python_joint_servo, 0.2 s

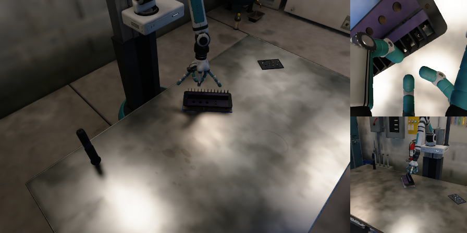R joints 0 38 123 -47 15 -84, 519 -45 102, 15 -19 -97, -62 75 -24, 32, tips 0 -24 133, 113 -37 129, 14 20 133, -14 19 132, -113 -37 129. Torso joints 755. Base. Camera 1113 -834 973, -46 46 -76, 72 70 -1
arm.servo_j([-0.004, 0.666, 2.140, -0.825, 0.258, -1.465])
arm.gripper.move(0.032)
arm.move_thumb(0.000, -0.024, 0.133)
arm.move_index(0.113, -0.037, 0.129)
arm.move_middle(0.014, 0.020, 0.133)
arm.move_ring(-0.014, 0.019, 0.132)
arm.move_little(-0.113, -0.037, 0.129)
torso.move(0.755)
base.move(0.000, 0.000, 0.000)

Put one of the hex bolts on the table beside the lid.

arm.servo_j([-0.005, 0.666, 2.140, -0.828, 0.257, -1.462])
arm.gripper.move(0.033)
arm.move_thumb(0.000, -0.025, 0.133)
arm.move_ring(-0.015, 0.020, 0.133)
base.move(0.000, 0.010, 0.000)
